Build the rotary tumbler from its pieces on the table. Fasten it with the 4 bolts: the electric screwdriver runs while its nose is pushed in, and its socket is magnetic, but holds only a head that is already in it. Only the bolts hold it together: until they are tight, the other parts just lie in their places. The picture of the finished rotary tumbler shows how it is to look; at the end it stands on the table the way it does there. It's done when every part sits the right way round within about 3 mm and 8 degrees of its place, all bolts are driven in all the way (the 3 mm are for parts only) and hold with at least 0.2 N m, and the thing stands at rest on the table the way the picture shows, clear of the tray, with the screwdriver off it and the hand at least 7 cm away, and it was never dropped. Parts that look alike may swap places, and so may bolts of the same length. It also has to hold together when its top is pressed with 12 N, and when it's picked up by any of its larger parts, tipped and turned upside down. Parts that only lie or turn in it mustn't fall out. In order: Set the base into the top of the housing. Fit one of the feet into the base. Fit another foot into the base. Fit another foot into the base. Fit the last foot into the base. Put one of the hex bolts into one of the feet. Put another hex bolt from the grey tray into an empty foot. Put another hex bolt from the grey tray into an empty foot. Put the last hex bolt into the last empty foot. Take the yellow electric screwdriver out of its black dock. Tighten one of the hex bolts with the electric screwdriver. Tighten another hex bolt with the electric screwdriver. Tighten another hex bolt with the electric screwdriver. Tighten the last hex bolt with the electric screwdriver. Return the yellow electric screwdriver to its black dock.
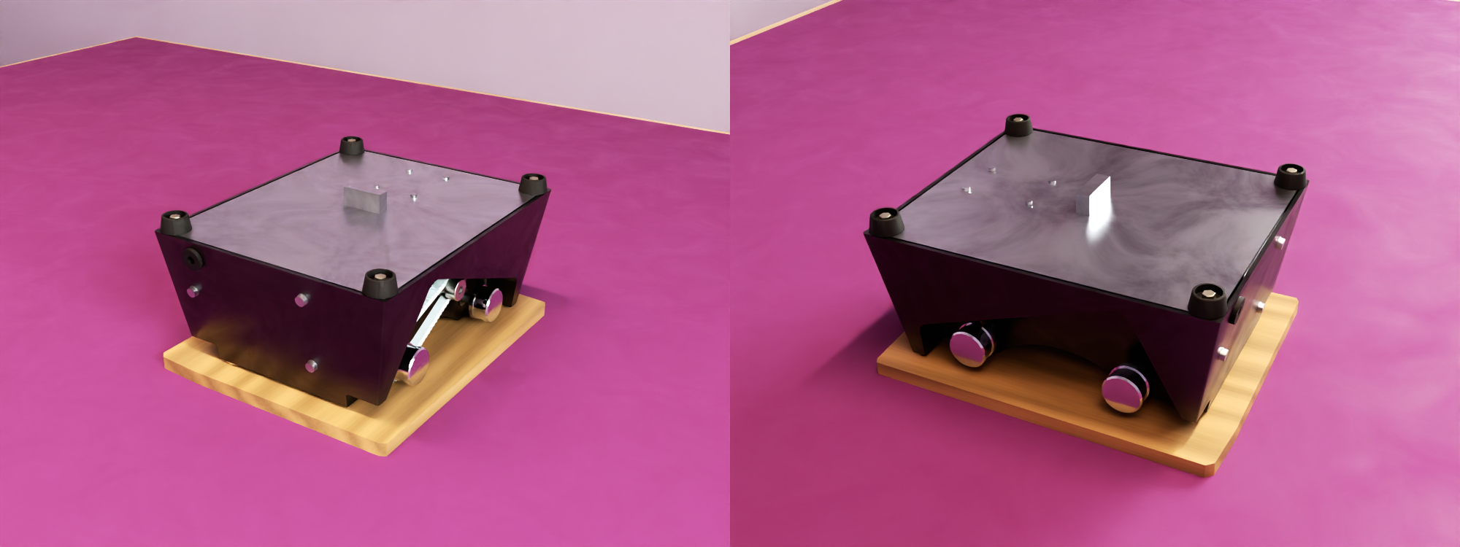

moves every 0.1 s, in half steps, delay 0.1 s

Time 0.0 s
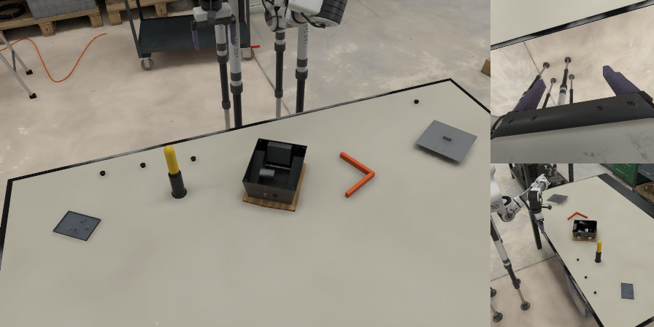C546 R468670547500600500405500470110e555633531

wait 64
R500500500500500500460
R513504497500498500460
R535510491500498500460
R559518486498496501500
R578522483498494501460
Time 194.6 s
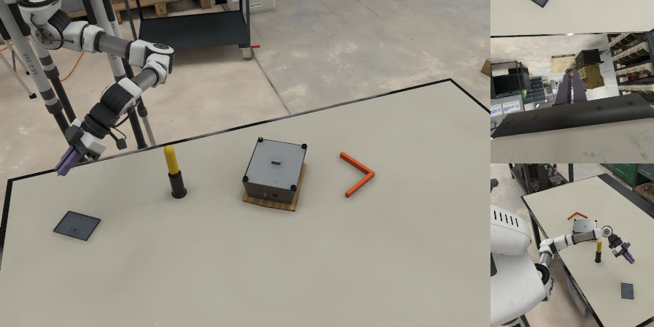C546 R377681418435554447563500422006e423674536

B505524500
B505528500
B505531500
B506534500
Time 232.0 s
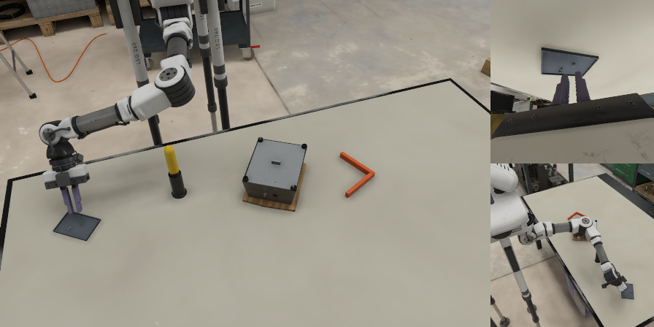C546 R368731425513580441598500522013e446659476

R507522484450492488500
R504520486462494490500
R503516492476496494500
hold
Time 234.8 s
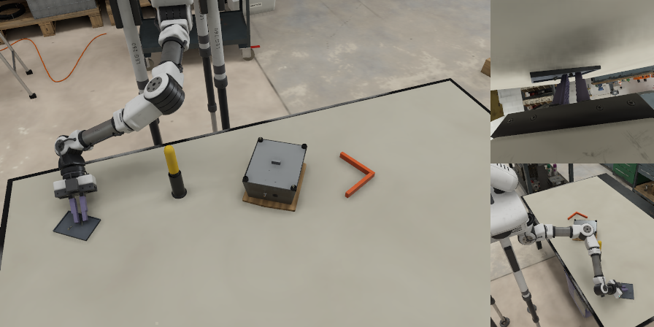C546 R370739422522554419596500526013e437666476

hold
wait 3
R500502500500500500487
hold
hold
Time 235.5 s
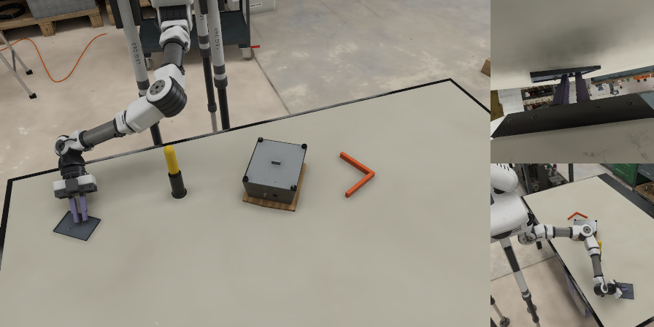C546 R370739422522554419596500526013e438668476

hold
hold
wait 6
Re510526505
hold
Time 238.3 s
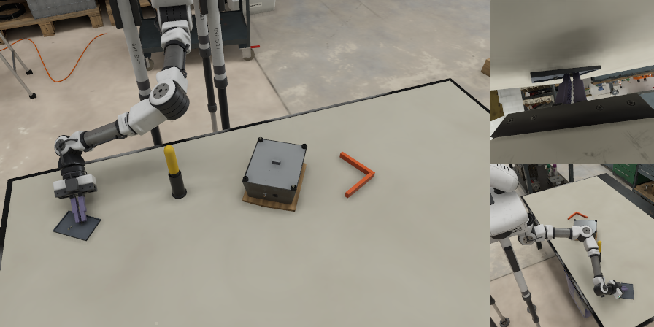C546 R370739422522554419596500526006e440671477

R521456490507502502500
R546448487515506503500
R576452477522510505500e602442508
R591462474526512506500
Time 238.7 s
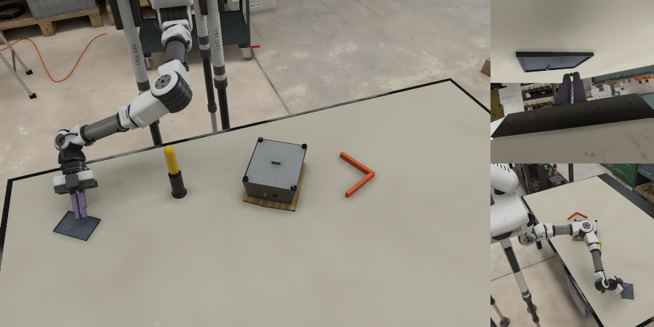C546 R374732420520558421597500524006e445663476

R599472474528514505500
R600478475530514504500
R600478475532514504500
R598478476532514504500
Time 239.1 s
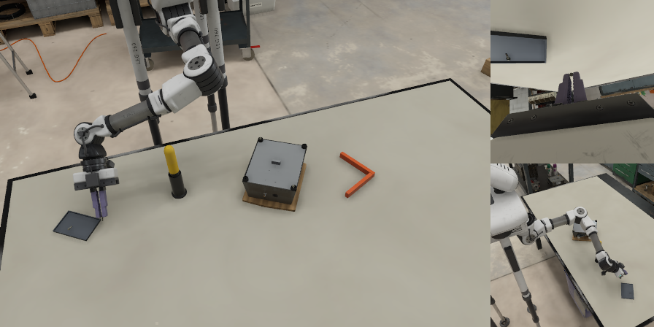C546 R393725415511572432599499515006e468652481

R601480479531514502500e575460541
R603482482531514502500
R606484486533514501500
R606484491534516500500
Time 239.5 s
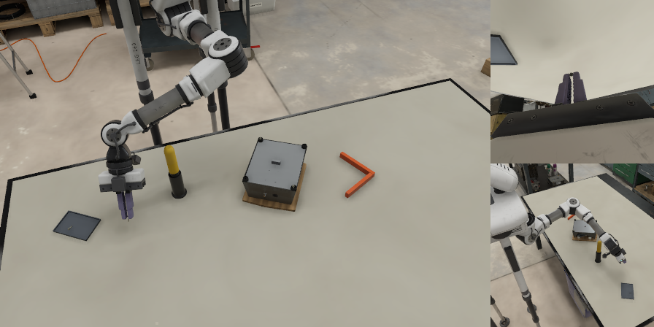C546 R414721411503586449600499505006e484645489

R605484500534516500500
R606484507536516499500
R607480514534516497500
R608478521536516496500
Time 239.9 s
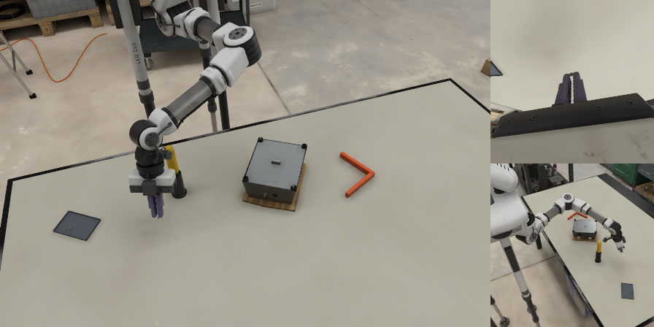C546 R435718411499595470600499494006e493642496

R604478527534516494500
R601480529534516494500
R600482533533516493500
R598482540533516493500
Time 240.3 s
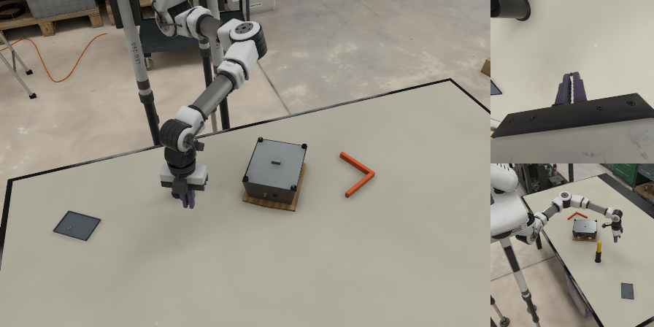C546 R457713416500600494598499483006e497641500

R596482547532516491500
R595482553531514490500
R595484558531514490500
R592488561531514490500
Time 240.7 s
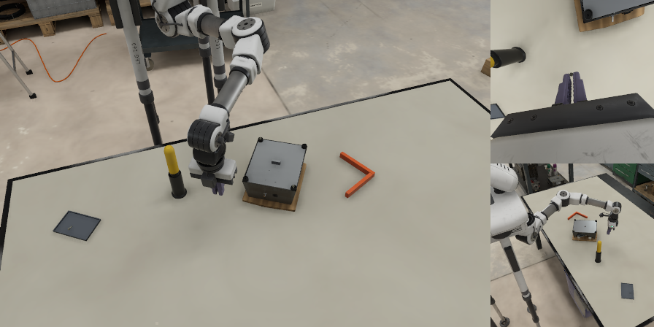C546 R476710425506599516596499472006e499639502

R585502559528512489500
R575518551525512489500
R550528534516508491500
R523532515509504495500
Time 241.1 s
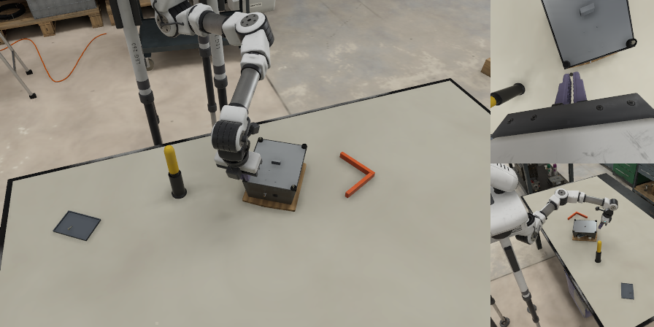C546 R494710437514593533593499463006e501638505

R505522503
hold
R500502500
R500500500
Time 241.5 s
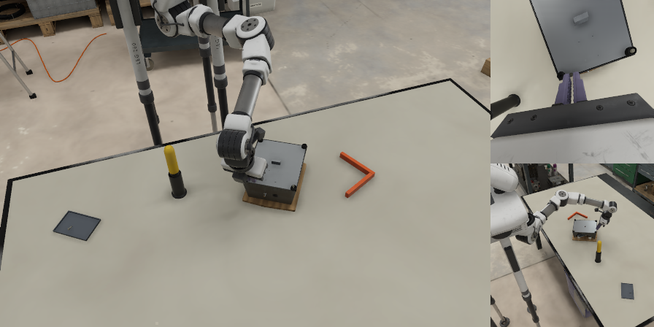C546 R497714439517591537592498461006e501640504

hold
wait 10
R496500501498500501500
R484500509500500506500
R475500514501500507500
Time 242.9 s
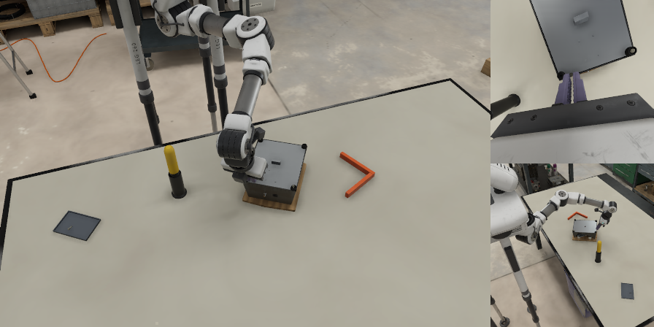C546 R496714439517592536592499461006e501640505

R475502514501500507500
R481502508
R488504505501500504500
hold
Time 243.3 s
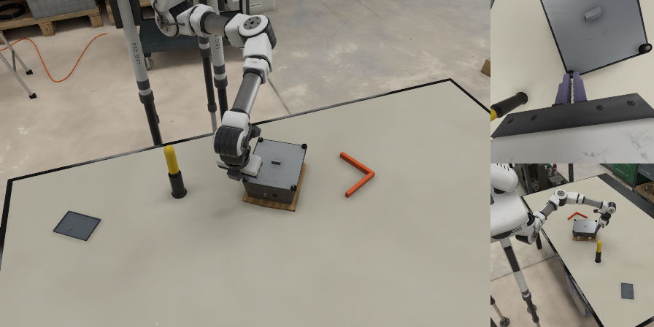C546 R492714441513592536592502461006e503640506

hold
hold
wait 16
R500500500500500497500
R500502500499500493500
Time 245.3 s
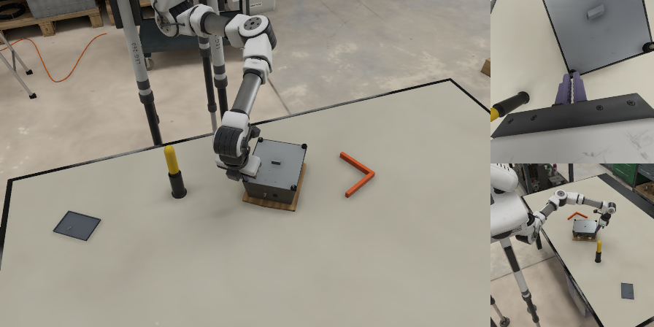C546 R491715441512592537592504461006e503640506

R500504500501500492500
R500504500
R500506500
R501506502
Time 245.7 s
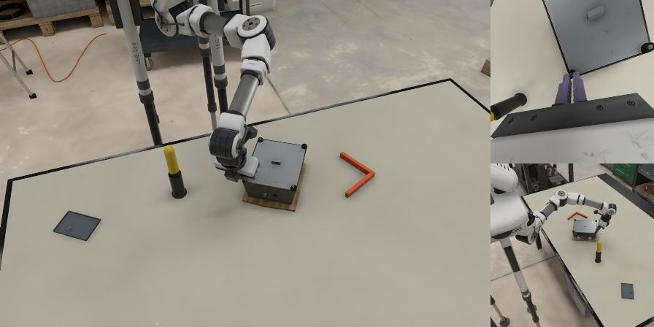C546 R491715441516592537592500461006e502640505

R500506500
R500506500
R500506500
hold
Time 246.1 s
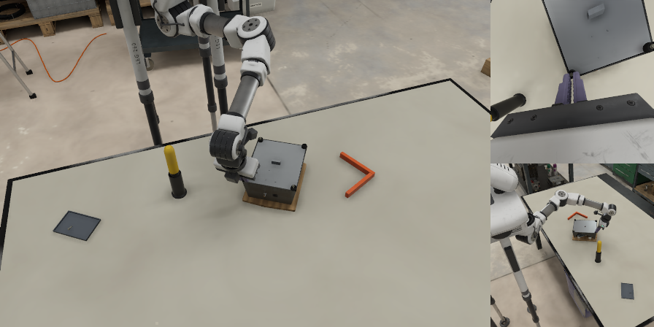C546 R491717441516591537592500461006e502640505

hold
hold
hold
hold
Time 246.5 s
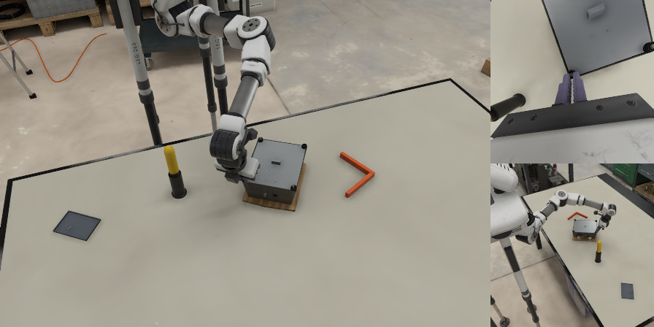C546 R491717441516592537592500461006e502641505

hold
hold
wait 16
R502500499501500502500
hold
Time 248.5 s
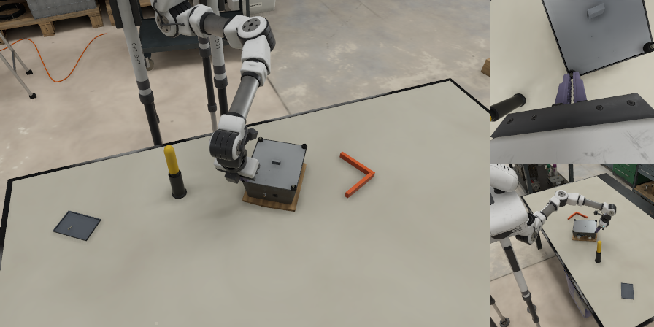C546 R491717441516592537592500461006e502641505

hold
R500502500
R500504500
hold
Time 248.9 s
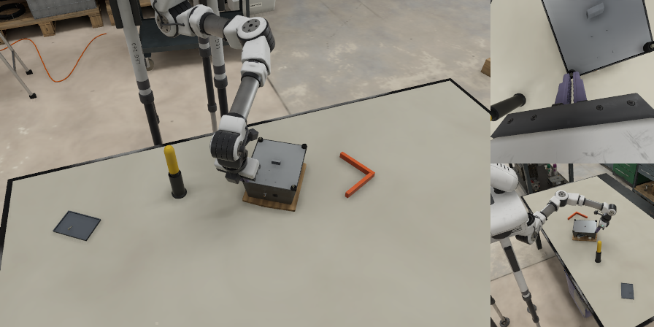C546 R491717441515591538592501461006e502641505

R500504500
hold
hold
hold
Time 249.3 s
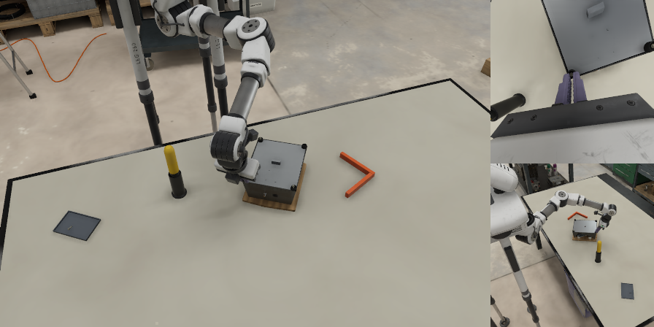C546 R491717441515591538592501461006e502641505

hold
hold
hold
hold
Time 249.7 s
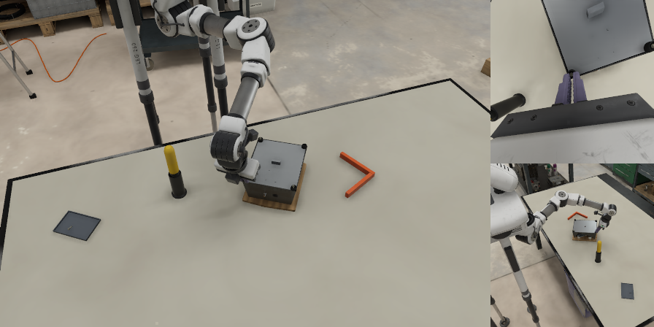C546 R491717441515591538592501461006e502641505

hold
hold
hold
hold
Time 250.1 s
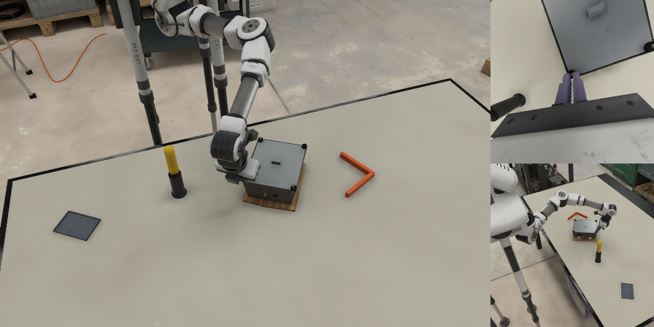C546 R491717441515591538592501461006e502641505

hold
hold
hold
hold
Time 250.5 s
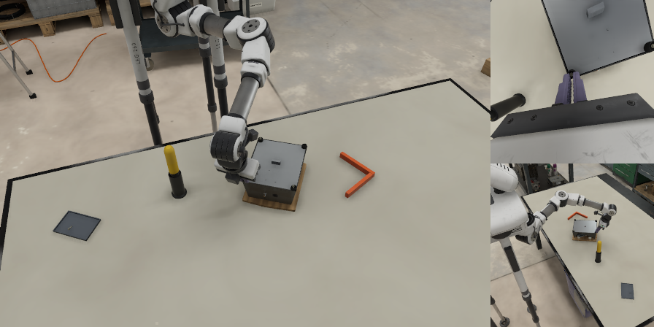C546 R491717441515591538592501461006e502641505

R500500500
R500500500500500500514
R500500500500500500507
hold
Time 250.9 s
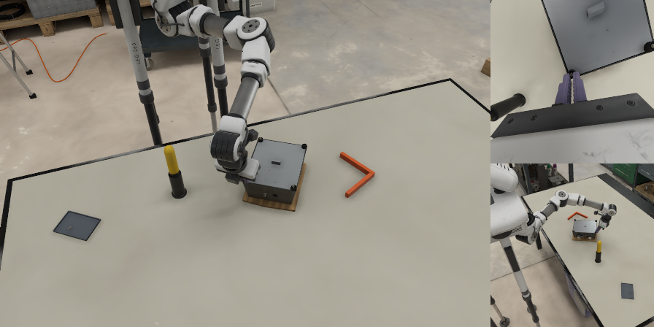C546 R491717441515591538592501461006e502641505

hold
hold
hold
hold
